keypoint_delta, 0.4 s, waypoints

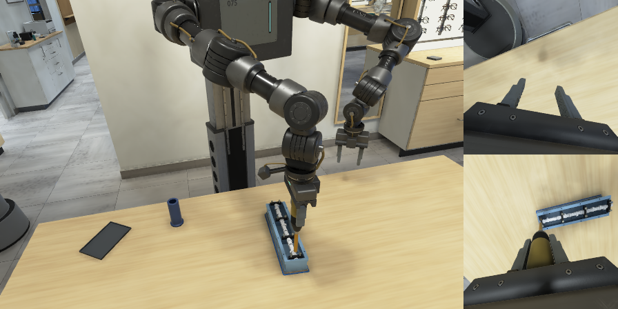R 134 533 580, 0 100 0, -10 0 99, 35. L 408 628 977, 0 100 0, 92 0 -39, 60. Base. Camera 744, -3 51 86, 100 7 0

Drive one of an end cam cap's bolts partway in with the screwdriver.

R498501501498500508501500489 L500500500 B500500499
